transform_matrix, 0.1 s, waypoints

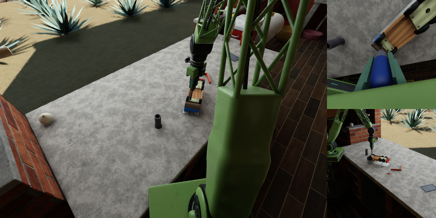R 645 -76 204, -3 0 -100, 61 -79 -2, 32. Base. Head -8 48. Camera 18 184 739, 66 -9 -74, -14 -99 0
matrix: 0.794 0.608 -0.026 0.645 0.608 -0.794 0.004 -0.076 -0.018 -0.019 -1.000 0.204; gripper: 0.032
base: 0.000 0.000 0.000
head: -0.138 0.838

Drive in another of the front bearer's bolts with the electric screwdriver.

matrix: 0.792 0.611 -0.017 0.646 0.610 -0.792 -0.015 -0.077 -0.022 0.001 -1.000 0.199; gripper: 0.000
head: -0.120 0.839
